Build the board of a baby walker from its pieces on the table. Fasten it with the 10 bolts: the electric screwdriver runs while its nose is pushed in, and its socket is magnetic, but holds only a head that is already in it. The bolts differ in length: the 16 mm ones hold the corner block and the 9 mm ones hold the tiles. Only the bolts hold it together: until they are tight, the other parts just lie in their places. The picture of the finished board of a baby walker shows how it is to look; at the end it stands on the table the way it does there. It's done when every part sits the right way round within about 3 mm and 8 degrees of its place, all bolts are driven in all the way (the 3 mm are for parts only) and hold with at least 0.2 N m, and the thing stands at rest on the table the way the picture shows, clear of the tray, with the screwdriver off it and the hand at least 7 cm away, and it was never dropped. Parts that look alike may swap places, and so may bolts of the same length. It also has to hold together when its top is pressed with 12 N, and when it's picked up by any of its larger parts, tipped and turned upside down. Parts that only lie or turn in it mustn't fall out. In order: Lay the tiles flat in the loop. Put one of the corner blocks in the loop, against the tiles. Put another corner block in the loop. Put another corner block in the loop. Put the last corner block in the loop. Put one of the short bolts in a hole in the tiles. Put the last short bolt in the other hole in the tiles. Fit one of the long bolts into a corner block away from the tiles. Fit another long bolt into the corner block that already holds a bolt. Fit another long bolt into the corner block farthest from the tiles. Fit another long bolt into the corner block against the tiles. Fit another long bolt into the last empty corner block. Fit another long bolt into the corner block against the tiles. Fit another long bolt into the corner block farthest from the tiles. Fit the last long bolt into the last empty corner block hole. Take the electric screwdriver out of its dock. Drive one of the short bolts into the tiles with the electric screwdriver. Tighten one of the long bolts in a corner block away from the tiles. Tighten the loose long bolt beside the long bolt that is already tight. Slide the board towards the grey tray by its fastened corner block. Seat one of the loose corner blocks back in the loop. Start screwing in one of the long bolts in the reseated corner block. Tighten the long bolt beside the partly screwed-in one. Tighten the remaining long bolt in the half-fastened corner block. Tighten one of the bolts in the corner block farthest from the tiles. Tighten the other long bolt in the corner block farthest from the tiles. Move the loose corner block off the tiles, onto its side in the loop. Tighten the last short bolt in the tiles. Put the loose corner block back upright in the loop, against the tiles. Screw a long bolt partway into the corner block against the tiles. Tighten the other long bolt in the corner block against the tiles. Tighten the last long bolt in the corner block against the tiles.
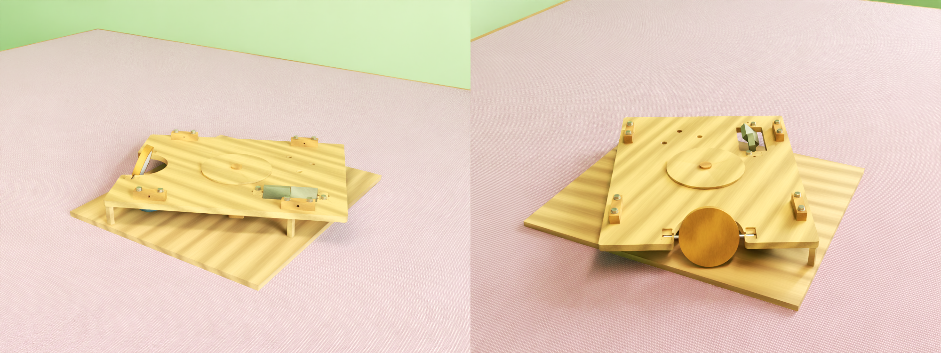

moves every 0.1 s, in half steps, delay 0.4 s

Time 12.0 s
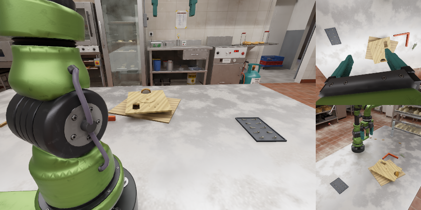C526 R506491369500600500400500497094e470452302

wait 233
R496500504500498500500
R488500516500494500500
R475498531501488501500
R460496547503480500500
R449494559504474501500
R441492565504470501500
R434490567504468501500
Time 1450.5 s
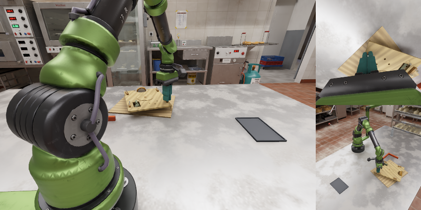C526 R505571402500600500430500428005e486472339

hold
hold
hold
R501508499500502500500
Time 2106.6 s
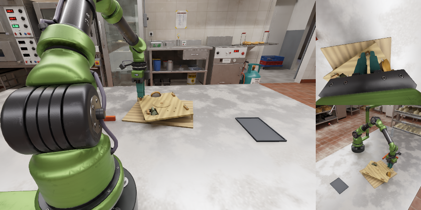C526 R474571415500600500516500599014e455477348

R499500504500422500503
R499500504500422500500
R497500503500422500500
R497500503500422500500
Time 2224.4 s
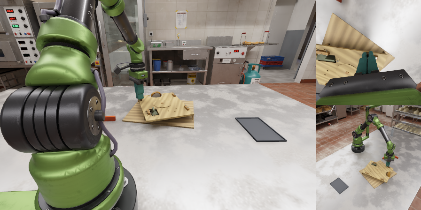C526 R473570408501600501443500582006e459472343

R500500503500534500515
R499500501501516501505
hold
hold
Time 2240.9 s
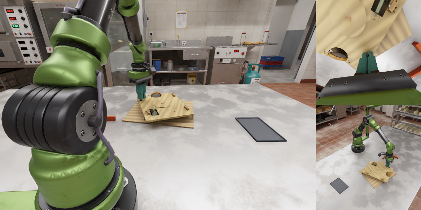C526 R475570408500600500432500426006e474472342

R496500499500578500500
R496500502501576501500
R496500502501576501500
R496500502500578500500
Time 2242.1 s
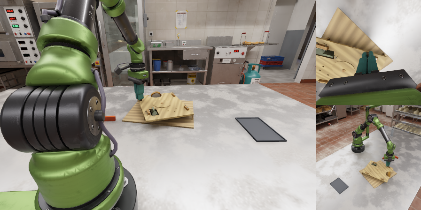C526 R473570407500600500432500574006e460472343

R500500503500562500500
R500500503500544500514
R501500501500524500505
R500500500
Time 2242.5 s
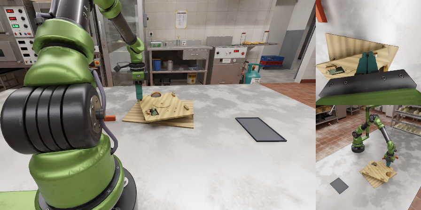C526 R472570409500600500490500600006e456473344

hold
hold
hold
R500500500500496500500
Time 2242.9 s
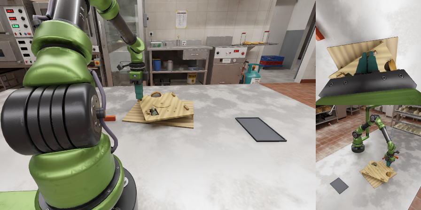C526 R472570409500600500518500598014e453474344

R500500500500484500500
R501500499500468500500
R500500497500446500500
R501500496500430500500
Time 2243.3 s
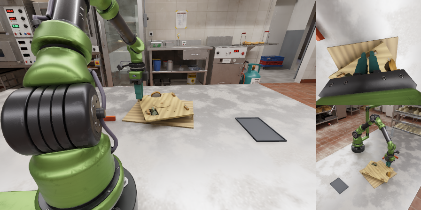C526 R472570409500600500517500598011e453474344

R501500496500424500500
R501498496500422500500
R501498496500422500500
R501500496500422500500
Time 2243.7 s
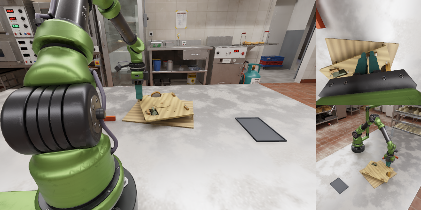C526 R472570409500600500488500599011e455473344

R503500497499424499500
R504500498499424499500
R504500498500422500500
R503500497500422500500
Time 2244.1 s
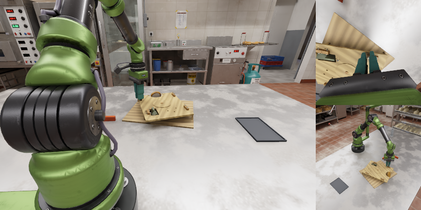C526 R473570408500600500436500577011e460472343

R504500498500422500500
R504500501500422500500
R504502501500424500500
R503502500500424500500
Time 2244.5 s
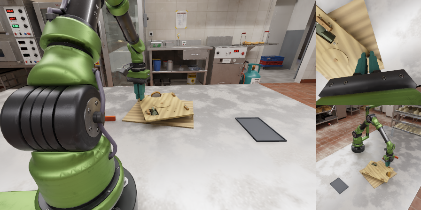C526 R473570407500600500404500529011e464471342

R503500500500422500500
R503500500500422500500
R503500503499422499500
R503500503499422499500
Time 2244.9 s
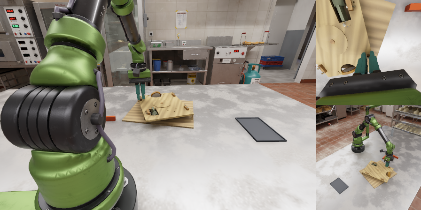C526 R474570407500600500404500473011e469471342

R502500504500424500500
R503500506500424500500
R502500504500422500500
R500500503500422500500
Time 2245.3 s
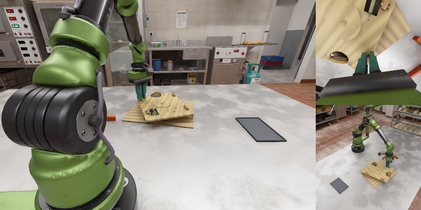C526 R475570407500600500434500425011e473471342

R499500504500422500500
R499500504500422500500
R500500503500422500500
R500500503500426500500
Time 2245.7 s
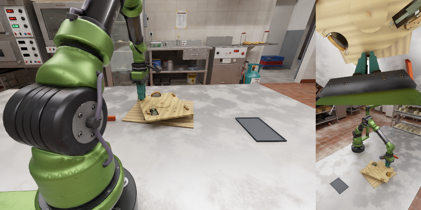C526 R475570408500600500485500401011e477472342

R499500501500440500500
R499500501500456500500
R500500500500476500500
hold
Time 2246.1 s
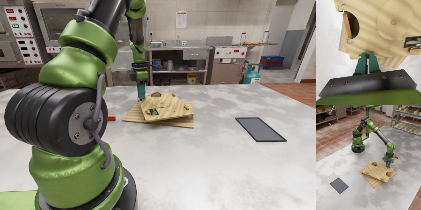C526 R475570409500600500541500409011e480473342

hold
hold
hold
hold
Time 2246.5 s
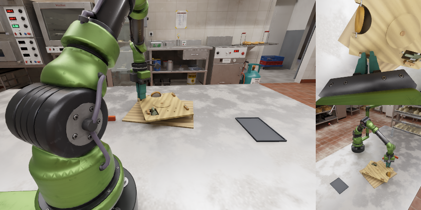C526 R475570409500600500564500423011e483474342

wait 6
R499500501500500500497
hold
R500500500500500500508
hold
R500500500500500500508
R501500499499500499497
R500500500500500500497
hold
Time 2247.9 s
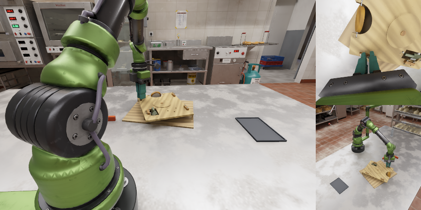C526 R475570409500600500564500423011e482474342

R501500501500504500500
R503498500500518500500
R503498500500536500500
R503500500500558500500
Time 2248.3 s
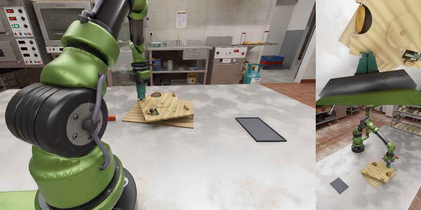C526 R475570409500600500564500423006e482474342

R503500497500572500500
R503500497501576499500
R501500496501578499500
R501500496500578500500
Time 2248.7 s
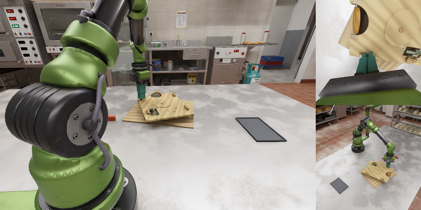C526 R475570409500600500553500415006e482474342

R500502494500578500500
R500502494499578499500
R500502494497578500500
R500500494499578501500
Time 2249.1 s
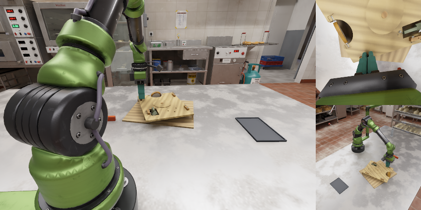C526 R475570409500600501501501400006e478473342

R500502494500576500500e490498499
R498502496499576499500
R498502496499578499500
R497502494500578500500
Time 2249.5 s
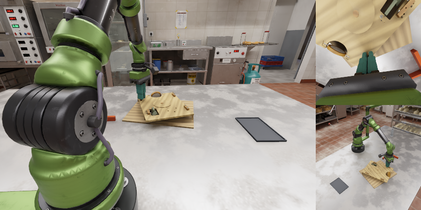C526 R475570408500600501447500415006e474472342

R497502494499578501500
R496502496499578501500
R496502499497578500500
R496502499499578499500
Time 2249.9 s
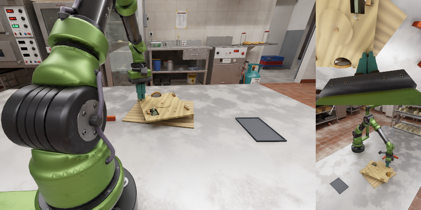C526 R475570408500600501413500451006e471471342

R496500499500578500500
R494500500500578500500
R496502502499576501500
R494502503500576500500
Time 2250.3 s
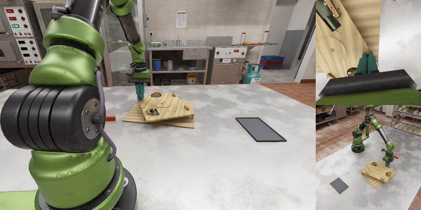C526 R474570407500600501401500514006e467471342

R494500503500578500500
R494500503501578501500
R496502504501578501500
R495502506501576501500
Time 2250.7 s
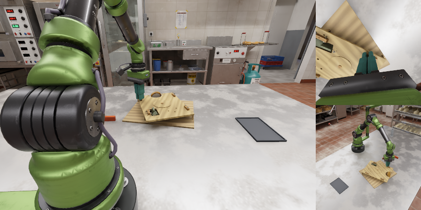C526 R473570407501600500424500565006e462471342

R495502506500572500500
R495502506501558501500
R495502506501540501505
R496502504501520501500
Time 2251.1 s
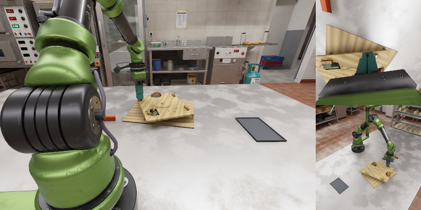C526 R473571408501600500472500596006e458472343

hold
hold
hold
hold
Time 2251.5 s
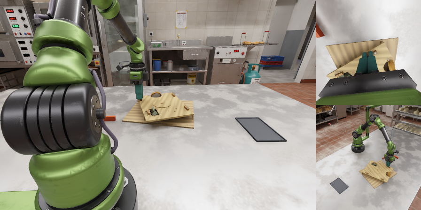C526 R473571408501600500515500599006e454473344

R503500500500494500500
R503498500500480500500
R501498499500462500500
R500500497500442500500
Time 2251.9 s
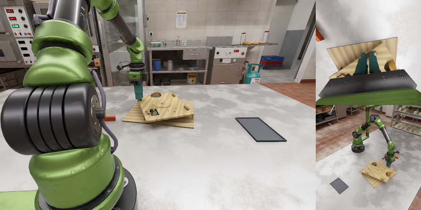C526 R472571409501600500518500598011e454474344

R501502496500430500500
R503500497500424500500
R503498497500422500500
R503498497500422500500
